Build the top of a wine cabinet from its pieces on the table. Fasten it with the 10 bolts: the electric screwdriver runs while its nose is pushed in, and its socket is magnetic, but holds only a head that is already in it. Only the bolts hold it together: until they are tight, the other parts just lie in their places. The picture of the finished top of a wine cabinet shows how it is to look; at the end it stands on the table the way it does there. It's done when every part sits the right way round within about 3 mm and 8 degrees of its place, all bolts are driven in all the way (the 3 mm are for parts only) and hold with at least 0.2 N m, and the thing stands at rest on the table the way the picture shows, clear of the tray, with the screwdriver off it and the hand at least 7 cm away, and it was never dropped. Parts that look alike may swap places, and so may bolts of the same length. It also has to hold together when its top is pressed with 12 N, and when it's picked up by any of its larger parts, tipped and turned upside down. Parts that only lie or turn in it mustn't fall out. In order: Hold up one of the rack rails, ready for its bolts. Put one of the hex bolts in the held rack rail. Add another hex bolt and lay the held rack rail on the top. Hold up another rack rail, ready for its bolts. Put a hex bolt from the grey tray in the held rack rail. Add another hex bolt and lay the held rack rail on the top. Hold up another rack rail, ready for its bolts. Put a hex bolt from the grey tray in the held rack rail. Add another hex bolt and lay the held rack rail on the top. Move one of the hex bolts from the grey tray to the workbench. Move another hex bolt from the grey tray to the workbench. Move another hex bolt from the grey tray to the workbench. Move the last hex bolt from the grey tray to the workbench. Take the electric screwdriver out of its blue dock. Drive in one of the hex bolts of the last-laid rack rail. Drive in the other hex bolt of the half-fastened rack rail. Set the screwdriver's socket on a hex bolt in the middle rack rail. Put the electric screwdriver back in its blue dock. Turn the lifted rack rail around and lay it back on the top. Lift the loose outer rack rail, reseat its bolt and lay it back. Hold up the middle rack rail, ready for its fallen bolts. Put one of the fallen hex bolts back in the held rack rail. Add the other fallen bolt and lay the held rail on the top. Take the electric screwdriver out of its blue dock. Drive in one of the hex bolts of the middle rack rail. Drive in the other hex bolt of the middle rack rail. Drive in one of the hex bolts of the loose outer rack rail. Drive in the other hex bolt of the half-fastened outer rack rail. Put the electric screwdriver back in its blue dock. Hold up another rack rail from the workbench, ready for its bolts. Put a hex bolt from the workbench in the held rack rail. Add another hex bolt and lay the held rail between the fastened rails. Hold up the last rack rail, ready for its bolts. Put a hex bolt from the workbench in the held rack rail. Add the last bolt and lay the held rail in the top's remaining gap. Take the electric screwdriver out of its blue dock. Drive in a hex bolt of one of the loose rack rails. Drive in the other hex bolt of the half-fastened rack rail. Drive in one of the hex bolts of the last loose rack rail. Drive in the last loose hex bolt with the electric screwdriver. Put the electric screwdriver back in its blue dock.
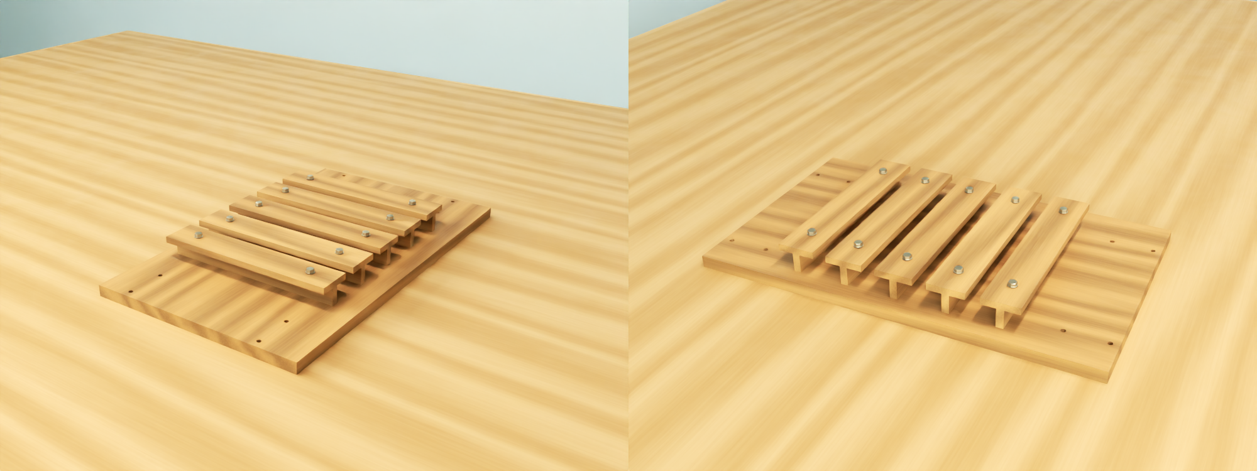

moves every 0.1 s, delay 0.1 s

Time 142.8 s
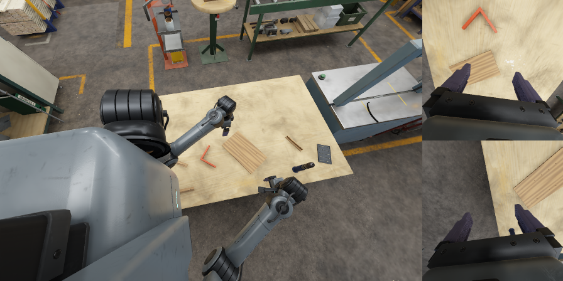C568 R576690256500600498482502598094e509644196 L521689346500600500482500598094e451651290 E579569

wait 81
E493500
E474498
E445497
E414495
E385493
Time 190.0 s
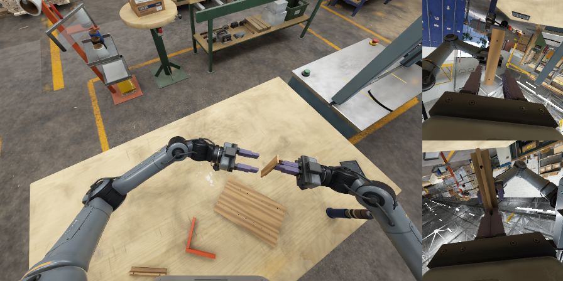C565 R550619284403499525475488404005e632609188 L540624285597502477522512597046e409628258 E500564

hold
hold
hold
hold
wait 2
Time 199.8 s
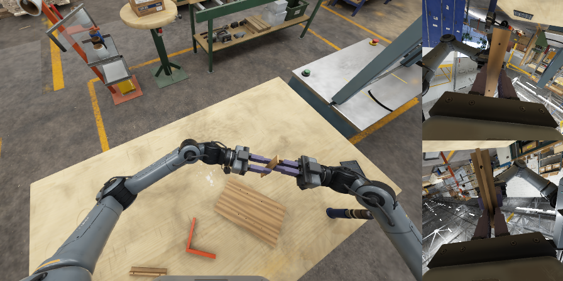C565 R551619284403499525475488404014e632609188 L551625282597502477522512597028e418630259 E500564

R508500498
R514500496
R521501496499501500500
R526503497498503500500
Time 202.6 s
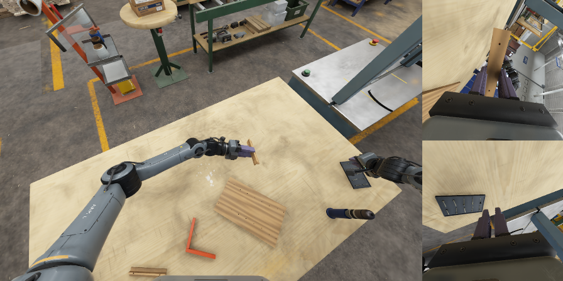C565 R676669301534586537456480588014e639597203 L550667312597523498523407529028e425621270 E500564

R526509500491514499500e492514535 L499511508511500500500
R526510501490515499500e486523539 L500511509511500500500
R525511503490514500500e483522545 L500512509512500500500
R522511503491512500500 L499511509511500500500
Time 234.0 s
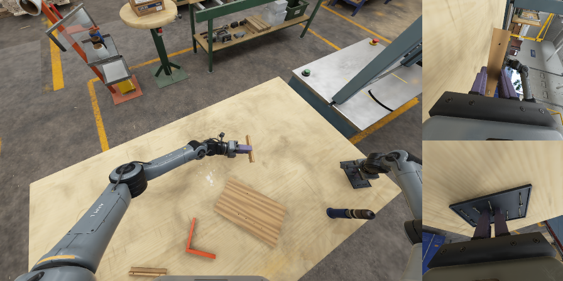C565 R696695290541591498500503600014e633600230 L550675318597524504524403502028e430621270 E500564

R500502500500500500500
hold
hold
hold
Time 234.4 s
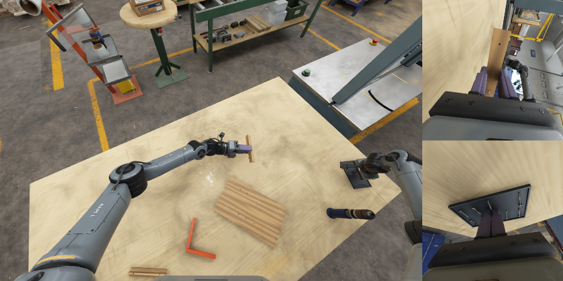C565 R696695290542591498500502600006e633600230 L550675318597524504524403501028e430621270 E500564

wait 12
R500500498
R500498498
R498492500500499500500
R495484502500497500500
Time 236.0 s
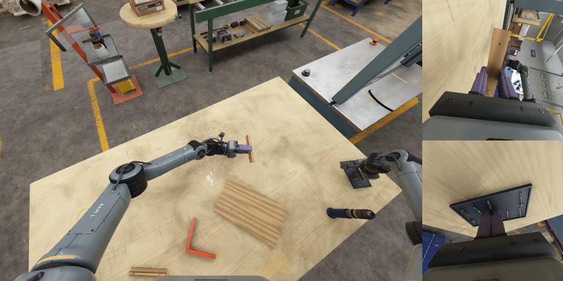C565 R695693290542591498500502600006e634599229 L549675318597524504524403502028e430621270 E500564

R488480505501493500500
R477480509501487501500 L500500500
R466484512501481501500
R457489515502476500500
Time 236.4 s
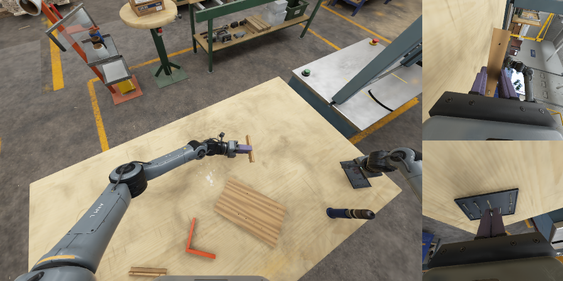C565 R686685294541591507481501598006e639592221 L549675318597524504524403502028e430621270 E500564

R452493517502473501500
R451494517502472501500
R452493517502473501500
R451492516502473501500
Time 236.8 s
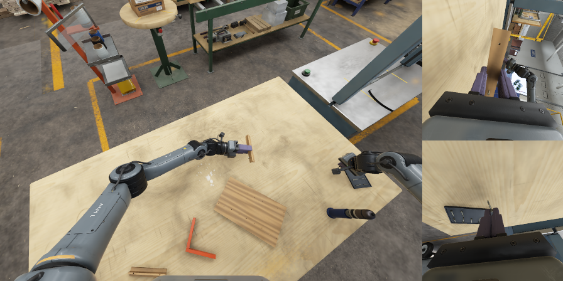C565 R665681302534590526443498582006e642585215 L549675318597524504524403501028e430621270 E500564

R451492516503472501500
R451493516503472501500
R451493516502473500500
R450493516502473500500
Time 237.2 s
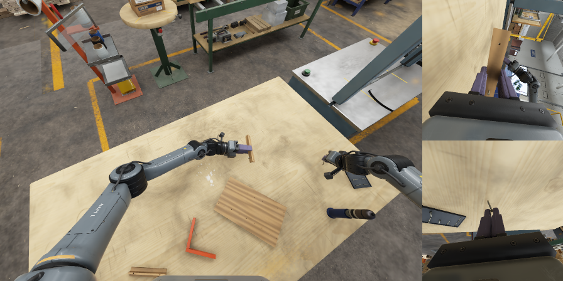C565 R643678309519589540414496551006e642582213 L550675318597524504524403502028e430621270 E500564

R450493516502473501500
R450493515502473501500e498503506
R450492515503473501500
R449491515503472501500
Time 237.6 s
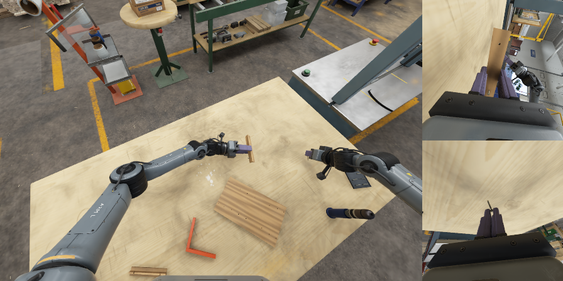C565 R620675317500588548401494511006e641584216 L549676318597524504524403501028e430621270 E500564

R449493513502472501500
R449492513502473500500
R449492513502473500500
R450492512502473501500
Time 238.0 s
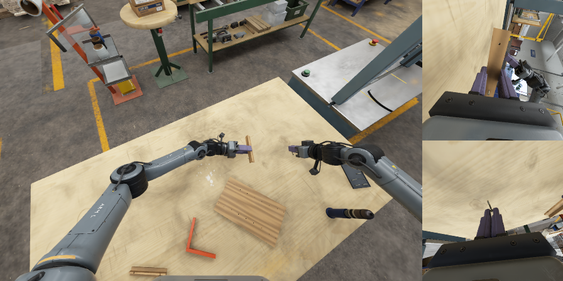C565 R597672323479586546405494469006e638592222 L549676318597524504524403502028e430622270 E500564

R451492511502473501500
R451493511502473500500
R451493511502473500500
R450492511502473500500
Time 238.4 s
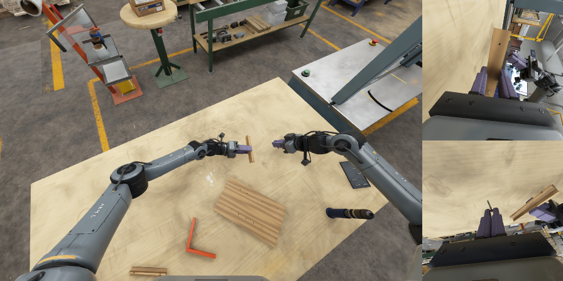C565 R574669328461585536426495433006e631600234 L549676318597524504524403502028e430622270 E500564

R451492511502473500500
R451492511502473501500
R452493510502473501500
R453494510502474500500
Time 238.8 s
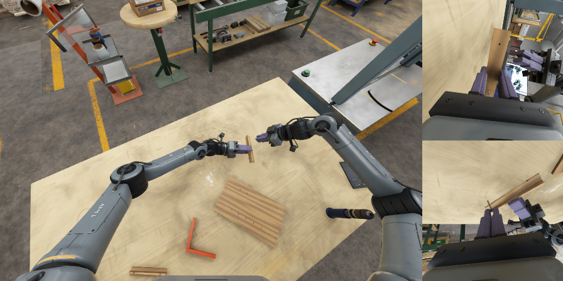C565 R552665332448583520460497408006e619603251 L549676318597524504524403502028e430622270 E500564

R458497509502477500500e470491539
R465503507501481500500e474487532
R478510504501488499500
R487517502501494500500
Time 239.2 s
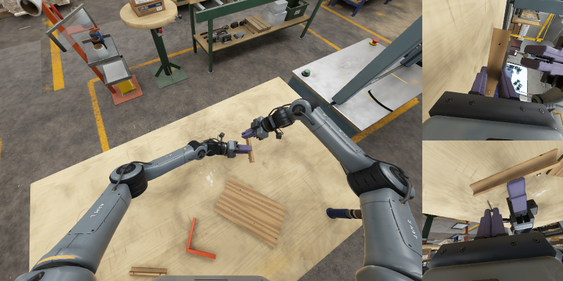C565 R536666335445583506488499401006e608599265 L549675318597524504524403501028e430621270 E500564

R494518500500498500500
R498514500
R499507501
hold
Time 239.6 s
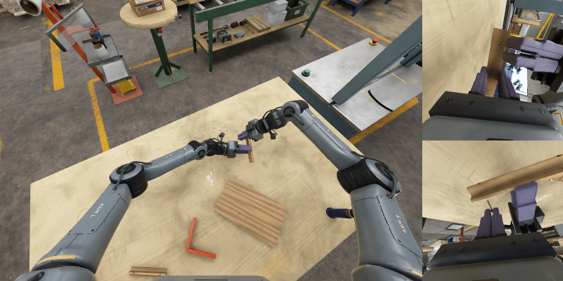C565 R534672335445583505490499401006e605602266 L549676318597524504524403501028e430621270 E500564

hold
hold
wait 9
R501501500500499500500
R503504501501497500500
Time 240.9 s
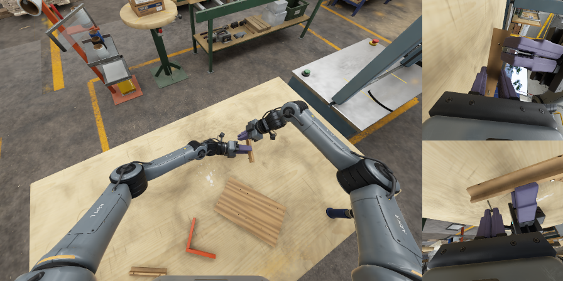C565 R535672335445583505490499400006e605602266 L549676318597524504524403502028e430621270 E500564

R504505501501496500500
R504503501
R503501500
R503501500
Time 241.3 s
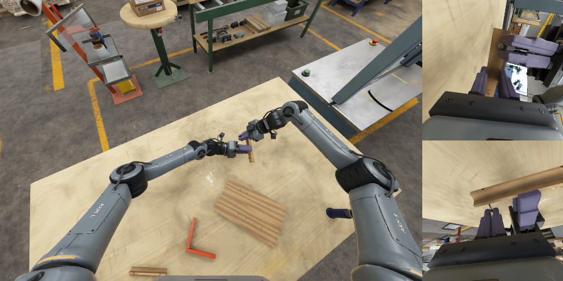C565 R536674335445583503494500400006e604601267 L549676318597524504524403501028e430621270 E500564

R503501500
R503500500
R503500500
R503501500
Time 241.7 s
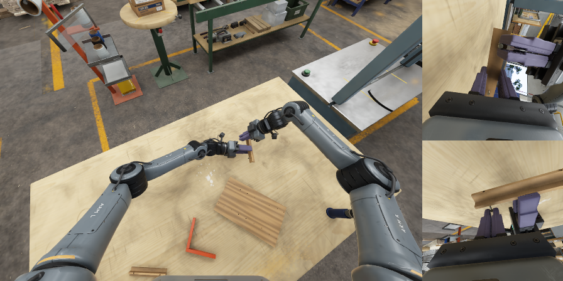C565 R537674335445583503494500400006e605601267 L550676318597524504524403501028e430621270 E500564

R503501501 L499500500500499500500
hold
hold
R502501500
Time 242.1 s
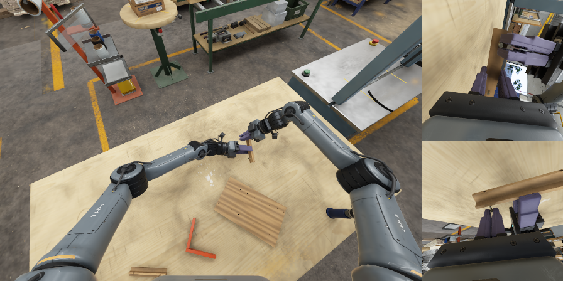C565 R537674335444583503494500400006e605601267 L550676318597524504523403502028e430621270 E500564

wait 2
R500500500
R499500500
hold
R501500499 L499500501
R502500499
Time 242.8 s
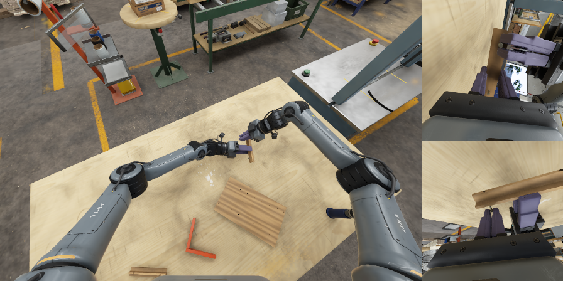C565 R537674335445583503494500400006e605601267 L549676318597524504524403502028e430622270 E500564

hold
R502501500
hold
hold
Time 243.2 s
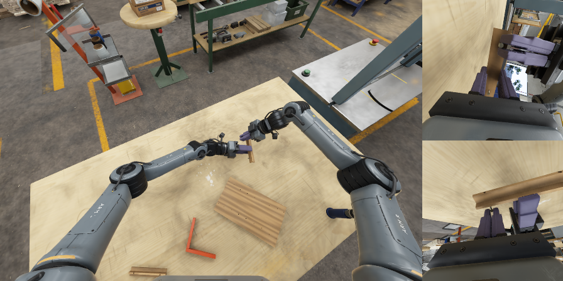C565 R538674335445583504494500400006e605601266 L549676318597524504524403502028e430622270 E500564

R500500499
hold
hold
R500500500
R502500500
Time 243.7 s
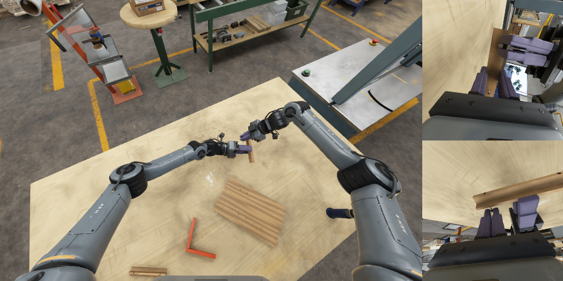C565 R538674335445583504494500400006e605601266 L549676318597524504524403502028e430622270 E500564

R504501501
R506501501
R506501500
R506501500
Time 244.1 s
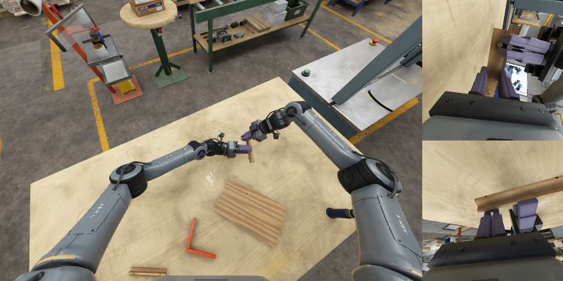C565 R540674335445583503494500400006e605601266 L549676318597524505523403502028e430622270 E500564

R504501500
R503501500
hold
hold
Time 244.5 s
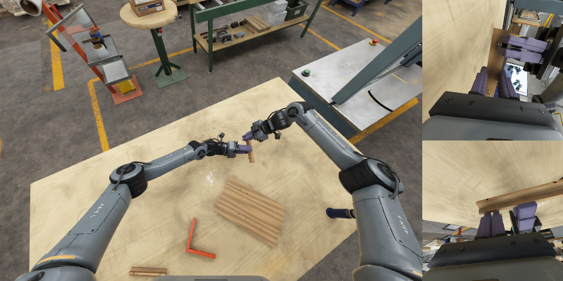C565 R541675335445583503494500400006e606601266 L550676318597524504524403502028e430621270 E500564

R501500501
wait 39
R501500500500500500514
R501500500500500500508
hold
hold
hold
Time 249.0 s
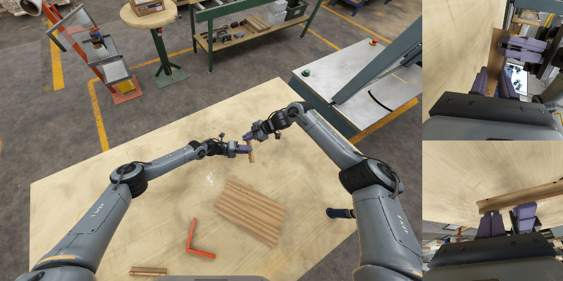C565 R541675335445583503494499400013e606601266 L549676318597524504524403502028e430621270 E500564

R501500502
hold
hold
R501498501
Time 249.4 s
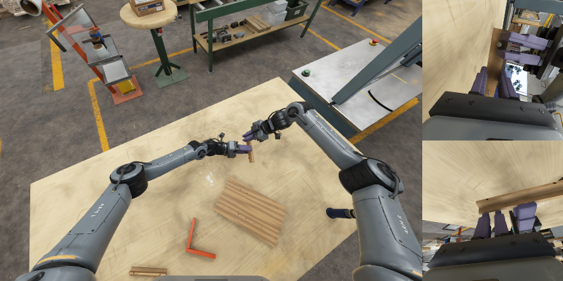C565 R541675335445583503494500400014e606601266 L550676318597524504524403502028e430621270 E500564

R501494501
R502489500
R503484500
R506481501500500499500e507487500
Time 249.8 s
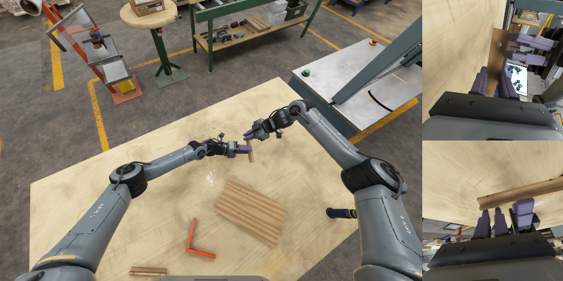C565 R542670336445583503494500400014e607599266 L549676318597524505524403502028e430622270 E500564

R512482504500501496500 L498500499500500501500
R519486506499502493500e505479505 L494500497500500504500
R525492508499503491500e504475507 L484501494499499510500
R530497510499503489500e500474508 L474502490497498516500
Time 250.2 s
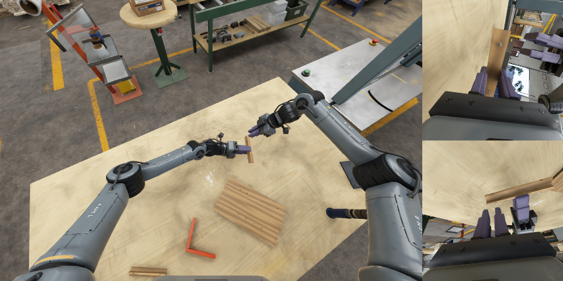C565 R551664338453588504491500400014e610590267 L546676317595531505531405503028e425620271 E500564

R532500511498503487500e496474510 L465503485497498521500
R533501512498504486500e493477511 L459504481496498525500e466470510
R533501511499504487500e491480510 L455504479496498528500
R533500511499503487500 L454503480496498529500
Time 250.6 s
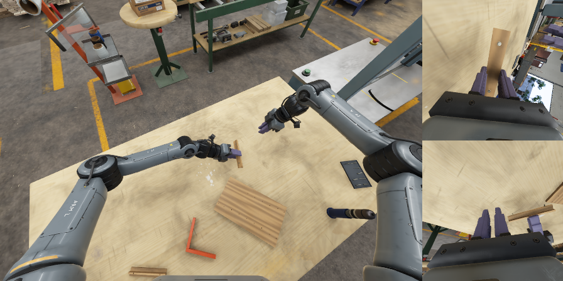C565 R565664343471596504485500401014e607579272 L529676309578563507562422509028e410607274 E500564

R534501511499504486500e487484511 L453504480495497529500
R533501510498504486500 L452502479496497528500
R531500510499503487500e484488511 L451501479496497529500
R528501509499503489500 L451500479495497529500
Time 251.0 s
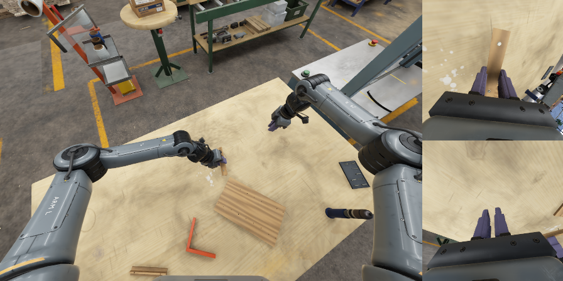C564 R585662350491600503480501402014e605571279 L511675302544590505588456517028e412592280 E500564

R523500507499503491500 L454499480495498528500
R515500504499502494500e492494505 L457499481496498526500e520480514
R507499502500501496500 L465498484497498522500e521477514
R503499500500500498500 L475498489498498516500e520476510
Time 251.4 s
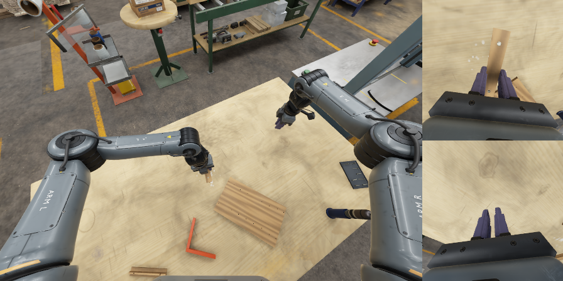C565 R588666350501600502477502403014e597572279 L488678292509600501597491521028e414586284 E500564

L486498495498499509500
L495500498499499504500
hold
hold
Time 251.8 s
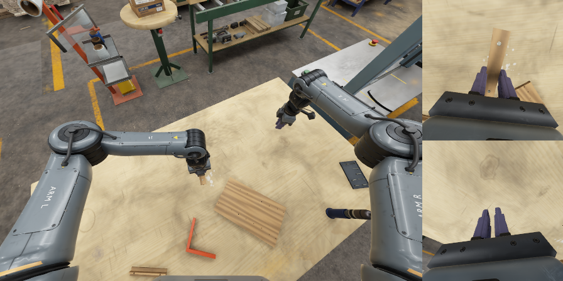C565 R588666349501600502477502403014e596572279 L485678290500600500597500523028e417582285 E500564

hold
B499500497
B497498489
B494495478
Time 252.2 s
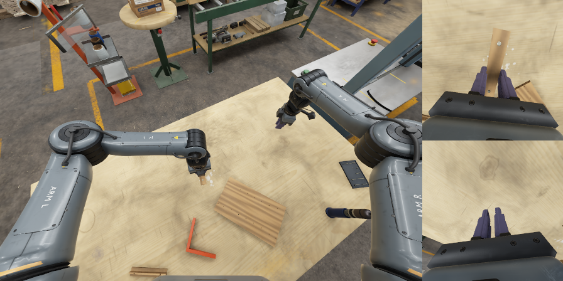C565 R589666348501600502476502403014e597572277 L486678290500600500598500522028e419582286 E500564

B491493466
B488492455
B485490446
B483488439
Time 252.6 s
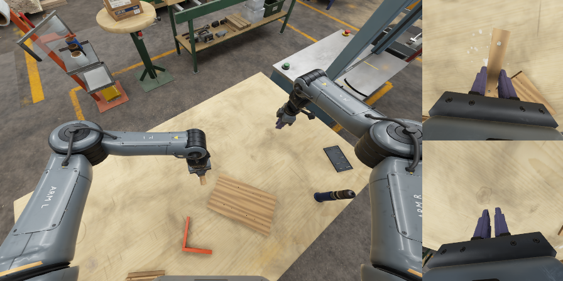C565 R601664343501600502473503404014e606570272 L495676288500600500598500519028e428581285 E500564

B481487432
B480487428
B479486425
B478486424
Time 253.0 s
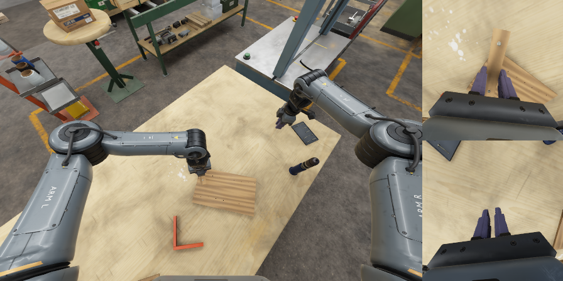C564 R602664343502600502472503404014e606570272 L496676290500600500599500517028e428580289 E500564

B479486425
B480487429
B481488434
B483489440
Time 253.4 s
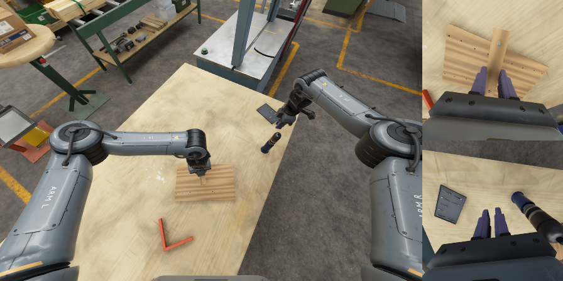C564 R600661346501600502472503404014e604568275 L494674292500600500598500518028e426578290 E500564

B486490448
B489492457
B491494467
B494496478
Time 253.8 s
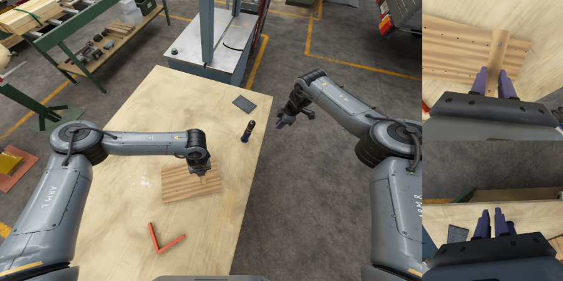C564 R594664351501600502476503403014e602570280 L491676292500600500598500522028e423581288 E500564

B497498490
hold
hold
hold
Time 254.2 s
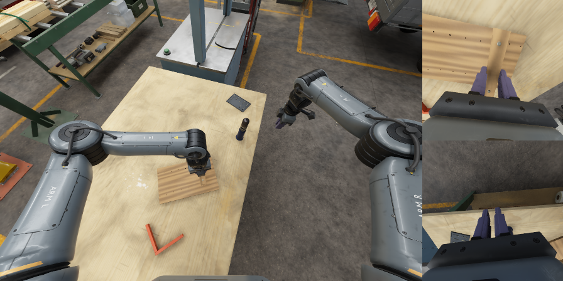C564 R590665352501600502477502403014e599572281 L487677292500600500597500523028e420582287 E500564

hold
R501500500
hold
hold
hold
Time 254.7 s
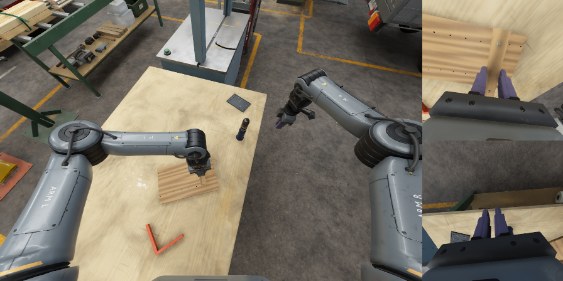C564 R591665352501600502477502403014e599572281 L488677292500600500597500523028e420582287 E500564

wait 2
L500501499
L500501497e502496501
L500505496500500501500
L499509496500499501500e505497502
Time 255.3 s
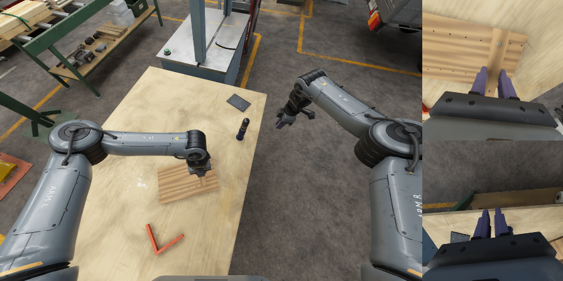C564 R591665352501600502477502403014e599572281 L488678291500600500597500523028e421581287 E500564

L499513496
L500514498
L500513499
L501509499
